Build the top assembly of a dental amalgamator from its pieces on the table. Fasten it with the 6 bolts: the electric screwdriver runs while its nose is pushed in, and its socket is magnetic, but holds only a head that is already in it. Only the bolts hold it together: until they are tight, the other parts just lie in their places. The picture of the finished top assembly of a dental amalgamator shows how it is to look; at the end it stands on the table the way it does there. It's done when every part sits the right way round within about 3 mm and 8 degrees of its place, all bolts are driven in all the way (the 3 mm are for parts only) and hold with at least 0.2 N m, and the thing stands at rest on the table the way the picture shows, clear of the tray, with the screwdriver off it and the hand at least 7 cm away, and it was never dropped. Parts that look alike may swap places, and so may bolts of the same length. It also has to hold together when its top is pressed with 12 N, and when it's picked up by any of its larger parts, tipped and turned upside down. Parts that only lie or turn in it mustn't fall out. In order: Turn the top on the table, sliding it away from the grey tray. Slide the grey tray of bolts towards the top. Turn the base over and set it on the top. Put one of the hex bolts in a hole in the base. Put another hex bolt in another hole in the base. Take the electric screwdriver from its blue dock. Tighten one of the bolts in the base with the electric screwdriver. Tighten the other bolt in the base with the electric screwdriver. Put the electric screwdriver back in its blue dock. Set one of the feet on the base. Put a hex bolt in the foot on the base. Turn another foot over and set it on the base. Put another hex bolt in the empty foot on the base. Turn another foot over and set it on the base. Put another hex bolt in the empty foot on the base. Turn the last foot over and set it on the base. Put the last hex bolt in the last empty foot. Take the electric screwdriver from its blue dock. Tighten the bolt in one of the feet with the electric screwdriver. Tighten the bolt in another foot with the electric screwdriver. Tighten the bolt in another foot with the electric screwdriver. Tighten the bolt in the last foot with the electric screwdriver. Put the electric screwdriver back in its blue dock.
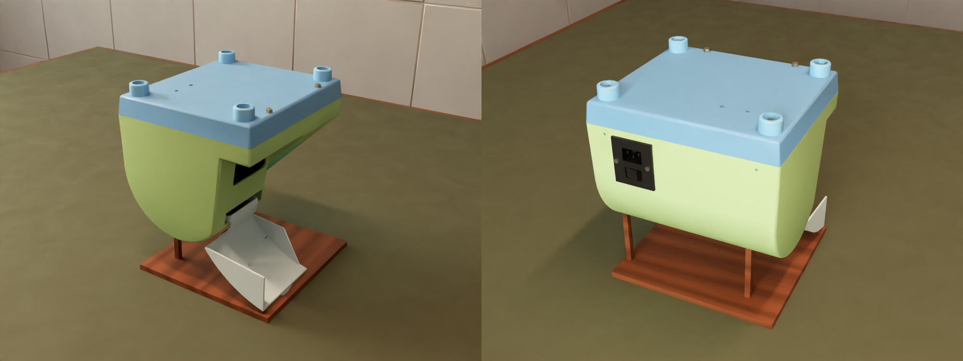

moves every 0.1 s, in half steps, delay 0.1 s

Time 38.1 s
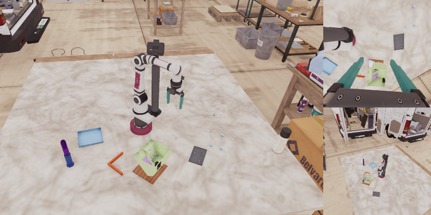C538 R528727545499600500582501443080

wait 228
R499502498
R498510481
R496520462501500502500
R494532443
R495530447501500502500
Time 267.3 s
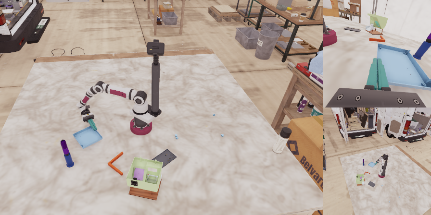C538 R389809570556528422421489440001

R492526506
R496522502
R499518498501500502500
R499512498
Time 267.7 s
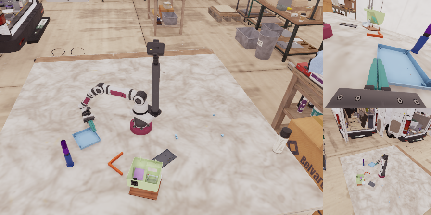C538 R387814571552529419419487443001

R499510498
hold
hold
R500502500500500500520
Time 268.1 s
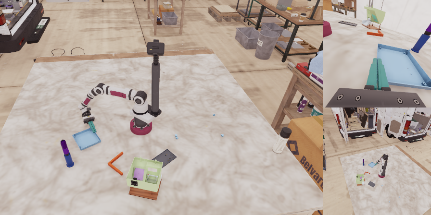C538 R387816571551530420419487443001

hold
hold
hold
hold
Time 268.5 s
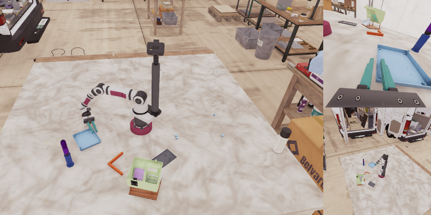C538 R387816571551530420419487443021

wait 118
R500488500
R500468500
R498456496497504499500
R492452488495512498500
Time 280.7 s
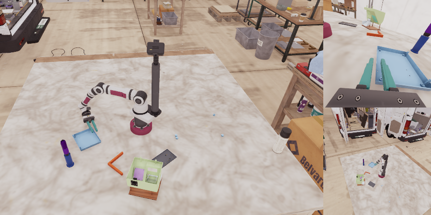C538 R387813571551530420419487443021

R486458480492522497500
R481468473488528497500
R478476471487532495500
R476482471487536495500
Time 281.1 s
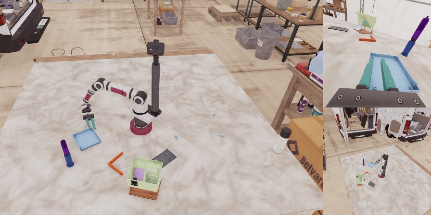C538 R384804567539525411411485456021

R476488471489536494500
R475490474489536494500
R474490477489536494500
R472492478489536494500
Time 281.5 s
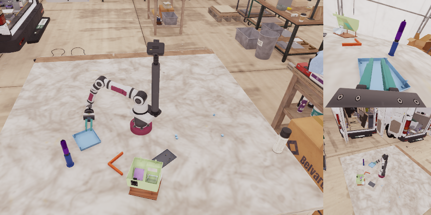C538 R379801560515516402402486483021

R475492479491536495500
R475492479491536495500
R475490479490536493500
R476490476490536493500
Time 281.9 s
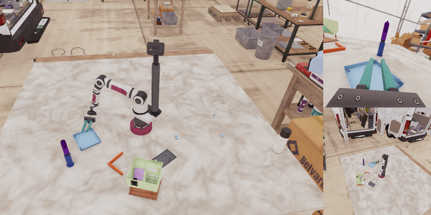C538 R373799555489509401401490510021

R478490475491536495500
R476490476491536495500
R476494476493536494500
R477496478493536494504
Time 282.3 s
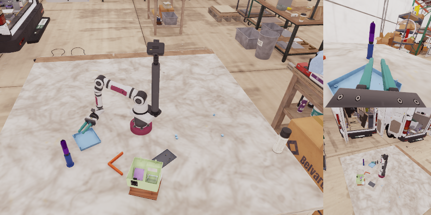C538 R368797550463503407407496537021

R479500479497536495500
R478504481499538494500
R480506485500536491500
R483508488502534490500
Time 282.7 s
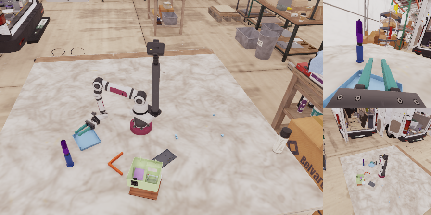C538 R363797545439504420420501561025

R487510491502534490500
R489512494502534490500
R492510497503534492503
R495508498501534493500
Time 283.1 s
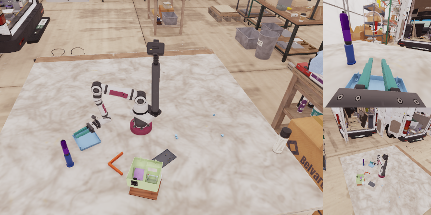C538 R360799543422510438438505578025

R498506501501534493500
R502504504502534495496
R505500506503534497500
R510498507502536499500
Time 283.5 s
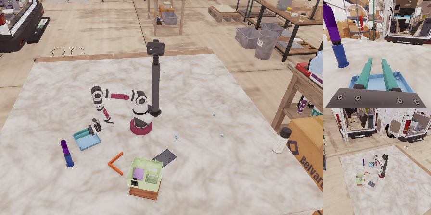C538 R360801544410515459459506591028

R515498509502538499500
R522498510502540499500
R527500512502540499500
R530502513499540498500
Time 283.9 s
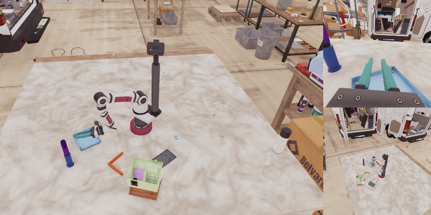C538 R363800546403517484485504599024

R534504513497538499504
R539506513497538499500
R539506513497540497500
R542504514496540495497
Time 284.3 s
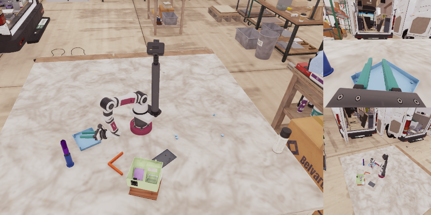C538 R371801549402517512513505599028

R542502514496538495500
R539500513495538498500
R539500513495540498500
R541500512494538496500
